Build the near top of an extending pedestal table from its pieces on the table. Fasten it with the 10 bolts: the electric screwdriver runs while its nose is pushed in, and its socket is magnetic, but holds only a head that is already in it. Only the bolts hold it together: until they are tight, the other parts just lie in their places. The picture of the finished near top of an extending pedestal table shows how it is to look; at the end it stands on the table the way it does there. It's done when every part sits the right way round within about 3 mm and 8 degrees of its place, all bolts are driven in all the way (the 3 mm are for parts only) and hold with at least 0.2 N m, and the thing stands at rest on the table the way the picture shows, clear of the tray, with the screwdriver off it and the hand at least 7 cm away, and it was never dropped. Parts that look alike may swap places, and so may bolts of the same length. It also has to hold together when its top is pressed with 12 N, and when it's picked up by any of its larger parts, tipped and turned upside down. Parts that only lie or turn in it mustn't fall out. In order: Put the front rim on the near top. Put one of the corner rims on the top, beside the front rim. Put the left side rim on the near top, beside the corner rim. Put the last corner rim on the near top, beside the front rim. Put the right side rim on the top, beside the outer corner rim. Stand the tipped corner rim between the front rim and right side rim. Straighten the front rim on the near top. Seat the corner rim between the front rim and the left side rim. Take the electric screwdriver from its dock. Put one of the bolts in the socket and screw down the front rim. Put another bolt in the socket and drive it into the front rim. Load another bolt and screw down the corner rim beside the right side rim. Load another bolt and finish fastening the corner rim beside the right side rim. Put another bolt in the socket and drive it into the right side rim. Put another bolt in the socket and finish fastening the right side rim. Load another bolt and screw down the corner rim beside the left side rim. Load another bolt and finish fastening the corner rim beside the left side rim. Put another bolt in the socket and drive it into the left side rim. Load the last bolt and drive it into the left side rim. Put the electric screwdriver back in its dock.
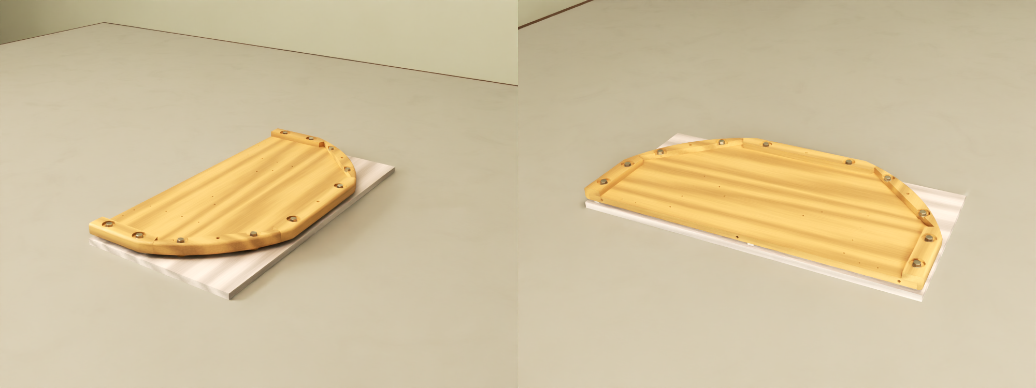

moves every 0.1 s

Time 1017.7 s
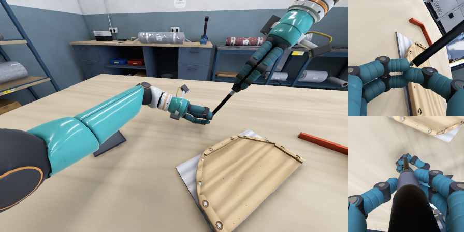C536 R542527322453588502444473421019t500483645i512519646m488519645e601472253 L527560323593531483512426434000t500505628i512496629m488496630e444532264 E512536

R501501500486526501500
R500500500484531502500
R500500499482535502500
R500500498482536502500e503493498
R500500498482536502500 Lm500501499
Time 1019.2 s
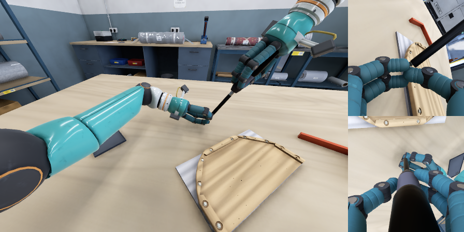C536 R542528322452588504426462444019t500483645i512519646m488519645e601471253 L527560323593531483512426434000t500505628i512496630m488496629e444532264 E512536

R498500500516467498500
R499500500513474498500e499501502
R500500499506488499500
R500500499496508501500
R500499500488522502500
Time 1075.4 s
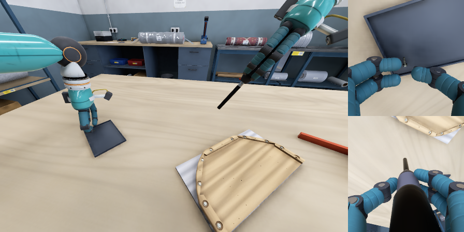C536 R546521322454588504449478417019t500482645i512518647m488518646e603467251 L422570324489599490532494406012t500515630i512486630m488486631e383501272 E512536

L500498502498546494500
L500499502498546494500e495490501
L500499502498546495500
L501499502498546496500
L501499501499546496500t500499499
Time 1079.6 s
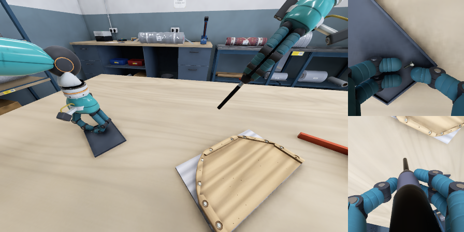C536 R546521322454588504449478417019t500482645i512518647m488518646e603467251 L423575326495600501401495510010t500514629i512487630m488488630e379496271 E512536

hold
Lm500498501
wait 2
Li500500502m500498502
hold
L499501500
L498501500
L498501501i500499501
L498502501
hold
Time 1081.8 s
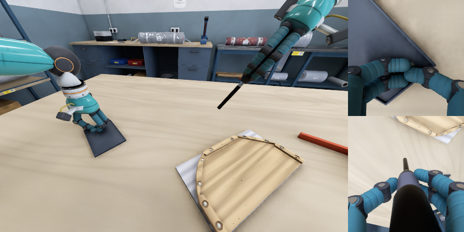C536 R546521322454588504449478417019t500482645i512518647m488518646e603467251 L423575326495600501401495510000t500506628i512496630m488496629e379496271 E512536

Lt500498500i500501500m500501500
hold
Lt500498499i500502500m500501500
hold
Li500502499
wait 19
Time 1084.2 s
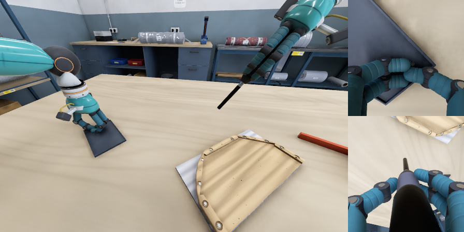C536 R546521322454588504449478417019t500482645i512518647m488518646e603467251 L423575326495600501401495510000t500506629i512497630m488496630e379496271 E512536

R500500500 L500499500
R498503500 L500493500
R495507500 L501485500500499499500
R494508500 L506479501500495497500e497488502
R495506501500500501500 L514477502499490495500
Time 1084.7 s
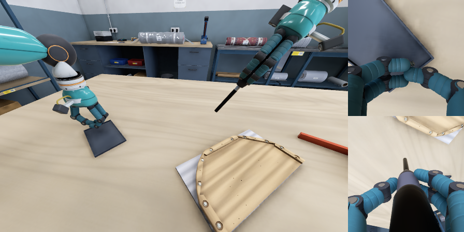C536 R544524322454588504449478417019t500482645i512518647m488518646e602468252 L425568327498600501400498504000t500506629i512497630m488496630e378493271 E512536

R498503501 L527484501497481490500
L540494498495473486500
R500499500 L543497498493469484500
L542497498492469484500
L541497498490470485500
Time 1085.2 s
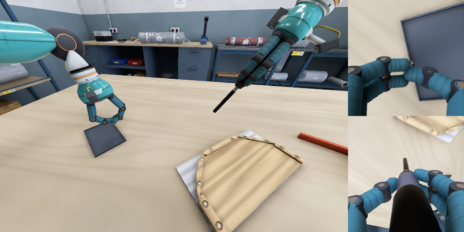C536 R543525322453588504450477417019t500482645i512518647m488518646e602469252 L447564325526596495415521452000t500506629i512497630m488496630e382498273 E512536

L542496498487470485500
L543495498485470485500
L544495498484471485500
L545495499482473486500
L544496500480474486500
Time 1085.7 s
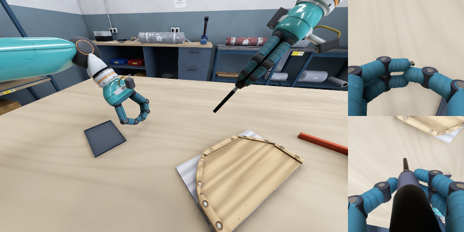C536 R543525322453588504449477417019t500482645i512518647m488518646e602469252 L469562324553584489455518413000t500506629i512497630m488496630e391508274 E512536

L543497501479475486500e519516502
L542498500477476487500
L543498499475477487500
L544498499474479487500
L544498499473481487500t500497499i500502499m500502499
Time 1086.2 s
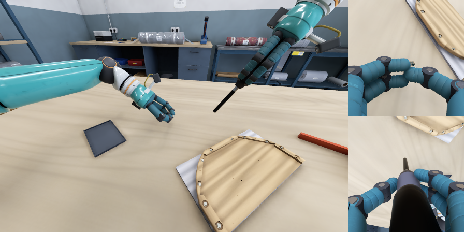C536 R544525322453588504449477417019t500482645i512518647m488518646e602469252 L497559324579559484501473404000t500506629i512497630m488496630e403517274 E512536

L544498500472483488500t500497498i500503499
L545498500470484488500t500496498m500503499
L544498500471486489500i500504498m500503498
L539501498478490491500t500496497
L533504496485494494500m500503498
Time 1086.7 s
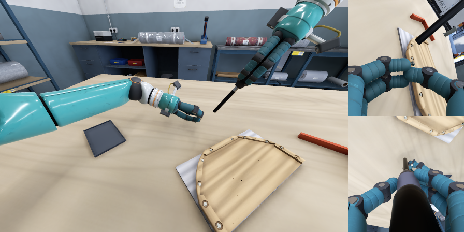C536 R543525322453588504449477417019t500482645i512518647m488518646e602469252 L519558323592535482513431428000t500506629i512497630m488497630e423525273 E512536

L523505496492497497500t500495497
L513504497m500504498
L505503499
hold
hold
hold
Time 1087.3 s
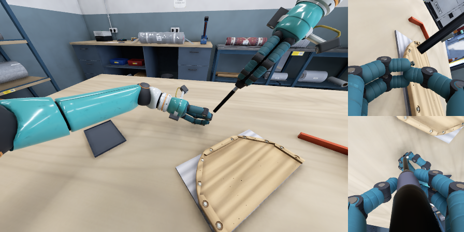C536 R543525322453588504449477417019t500482645i512518647m488518646e602469252 L526560322593531483512426434000t500505629i512497630m488498629e429526273 E512536

Lm500503499
hold
hold
Lt500496497i500503498
Lm500502498
hold
hold
Lt500495497i500504498m500503498
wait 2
R499500498
R498501497 Lt500496497
R497502496
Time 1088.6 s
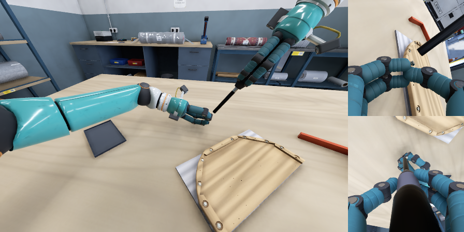C536 R543525322453588504450477417019t500482645i512518647m488518646e602469252 L526560322593531483513426434000t500505629i512497630m488497630e429526273 E512536

R497503497
R497503499 L500499499
R497504500
R498503500
R499501500500501500500
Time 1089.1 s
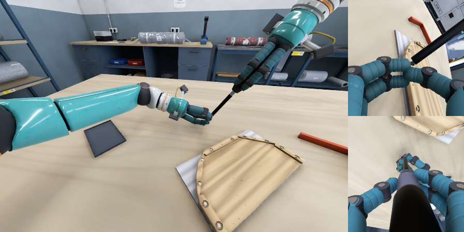C536 R541527321453588504449477417019t500482645i512518647m488518646e602471252 L526560322593531483513426434000t500505629i512497630m488497630e428526273 E512536

R499500500497507500500
R500501499493514501500e501496500
R500501499489522502500
R500501499485529503500
R499500499483534503500e502494498
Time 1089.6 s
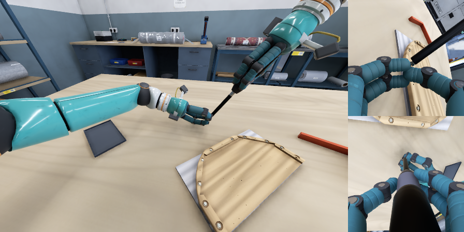C536 R541528321452587505427463442019t500482645i512518647m488518646e603469251 L526560322593531483513426434000t500505629i512497630m488497630e428526273 E512536

R500500500482536503500
R500500500482537503500 L501499500
R500501499483536503500e503492498
R500500499485531503500
R499500499489523502500
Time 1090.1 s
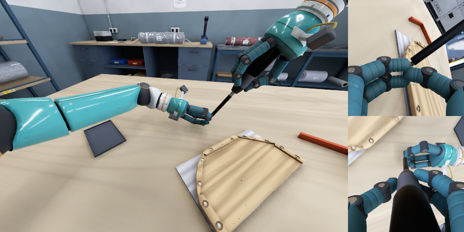C536 R542528320452587509414451512019t500482645i512518647m488518646e604465250 L526560322593531483512426434000t500505629i512497630m488497630e428526273 E512536

R499501500498504500500
R500501501508485499500
R500501501515472498500
R499501501518466497500e498505502 Li500504498
R499501501518464497500 Lt500496497i500505497
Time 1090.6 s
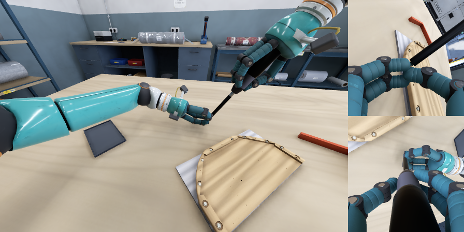C536 R541528321451587508414454480019t500482645i512518647m488518646e604467250 L526560322593531483513426434000t500505629i512497630m488497630e428526273 E512536

R499500501518463497500 Lt500498499i500503499m500501500
R499501501519463497500
R499501501519465497500e497503503
R498501501515471497500 Lm500502499
R498500501510480498500
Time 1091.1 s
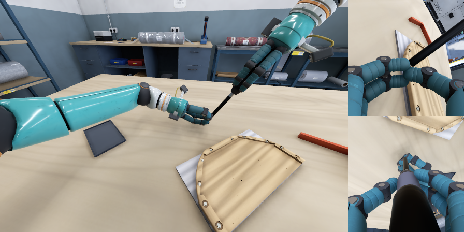C536 R541529321453588505446475420019t500482645i512518647m488518646e602470252 L526560322593531483513426434000t500505629i512496631m488497630e428526273 E512536

R499500500501498500500i500472487
R500501500492516501500
R500501499487527502500 Lt500497498i500504498
R500501499485532503500e504495497 Lt500498498
R500501499484534503500
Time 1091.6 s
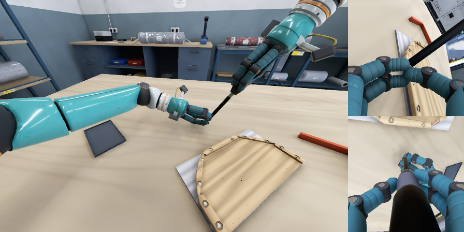C536 R541529321452588506427464442019t500482645i512518647m488518646e603469251 L526560322593531483513426434000t500505629i512496631m488497630e428526273 E512536

R499501499484533503500
R499500499485530503500
R500500500488525503500e502494499 Lt500497498
R500501500493514502500 Li500505497m500503498
R500500500498505501500 Lt500496498
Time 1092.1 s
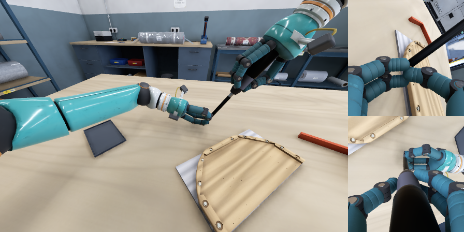C536 R541529321451587508413452492019t500482645i512518647m488518646e604467251 L526560322593531483512426434000t500505629i512496631m488497630e428526273 E512536

R499500500 Li500506497m500504498
Lt500496497i500507496
Lt500495497m500504498
Lm500504497
Lt500494496i500508495m500505497
hold
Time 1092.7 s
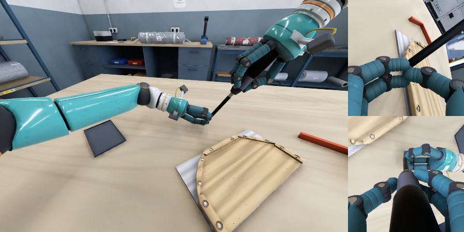C536 R541529321451587508413452494019t500482645i512518647m488518646e604467250 L526560322593531483513426434000t500504629i512496631m488498630e428526273 E512536

Li500508496
Lt500498498i500504498m500502499
Lt500501500i500499500m500499500
Lt500502500i500498500m500498500
Lt500503500i500496500m500497500
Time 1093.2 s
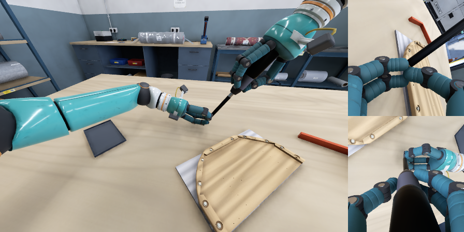C536 R541529321451587508413452494019t500482645i512518647m488518646e604467250 L526560322593531483512426434000t500506629i512494631m488496630e428526273 E512536

Lt500505500i500496500m500496500
Lt500509501i500492500m500492500
R500499500 Lt500509501i500492500
Lt500508501i500494500m500494501
Lt500502500i500499500
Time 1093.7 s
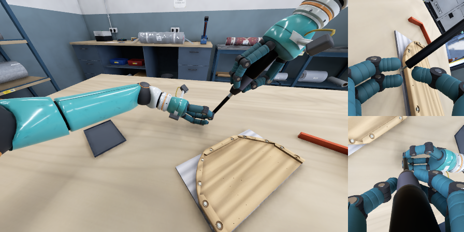C536 R541529321451587508413452494019t500482645i512518647m488518646e604467250 L526560322593531483512426434012t500516630i512485631m488488630e428526273 E512536

Li500500499m500497501
Lt500500499i500499500m500497500
Li500499500
R501498500
R501496500
R502494500 Lt500500501
R503492499
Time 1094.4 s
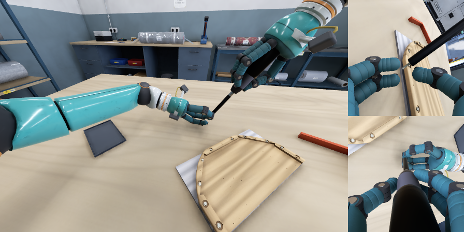C536 R541528321451587508413452494019t500482645i512518647m488518646e604466250 L526560322593531483512426434014t500516629i512485631m488485630e428526273 E512536

R503492499
R503494499
R502496499
R500498499
hold
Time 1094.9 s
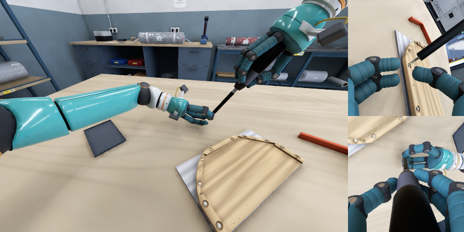C536 R543525320451587508413452494019t500482645i512518647m488518646e605465249 L526560322593531483513426434014t500516630i512485631m488485630e428526273 E512536

hold
hold
hold
hold
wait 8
R502497500 L497499500
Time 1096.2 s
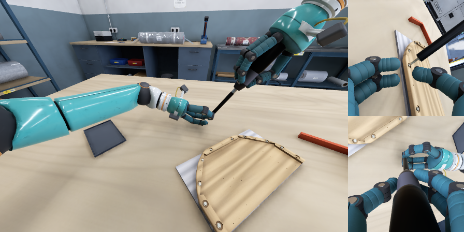C536 R542526320451587508413452494019t500482645i512518647m488518646e605465249 L526560322593531483512426434014t500516630i512485631m488485630e428526273 E512536

R505493499500500499500 L492497502
R512491494500498497500 L489493501502500500500t500501500i500498500m500498500
R523494485500496493500 L489487496505499499500e478500496
R534498478500494489500 L498482489509498498500t500506500i500494500m500494500
R539500474500492486500 L515477481515496498500
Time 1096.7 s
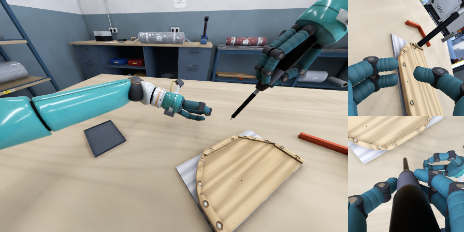C536 R555523313462592506408463487019t500482645i512518647m488518646e610461244 L523553319594532488513434426021t500519630i512482631m488482631e420526271 E512536

R540502473499492486500e514485482 L528476474518495498500t500507500i500494500m500494500
R540502472498492486500 L533472472519495497500t500506500i500494500m500494500
R539503472498492486500 L533471472519495498500t500505500i500495500m500495500
R536504473498492486500 L532472473519495499500t500507500i500493500m500493500
R529507476498493489500 L531474472519495499500t500504500i500496500m500496500e514507494
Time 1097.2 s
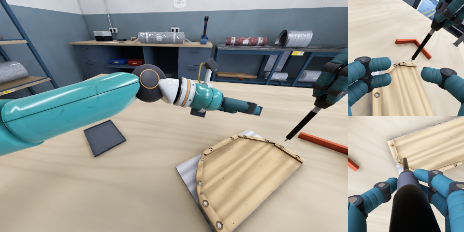C536 R576526297487599499404487473019t500482645i512518647m488518646e617455233 L541538305595529509519464409038t500528630i512473631m488473631e417528269 E512536

R519512485498495493500 L531475471519495500500t500508502i500492502m500492502
R511516492499498496500 L530476472518495501500t500502500i500498500m500498500
R505515497 L530477473518494502500t500506504i500491507m500491507
R502510501500500499500 L530478475517494502500i500495504m500495504
L528484483512496502500t500506507i500493507m500493507
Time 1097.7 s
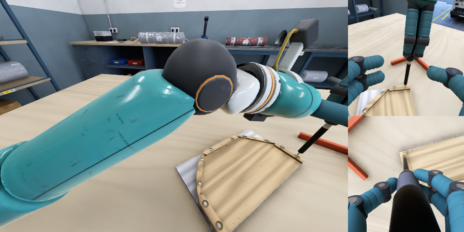C536 R581533294493600497405492471019t500482645i512518647m488518646e618457231 L556526291593525526528493404053t500535633i512465636m488465636e435539257 E512536

R500501500 L525492492507497501500
L519499498504499501500
L512502501
L505501501
hold
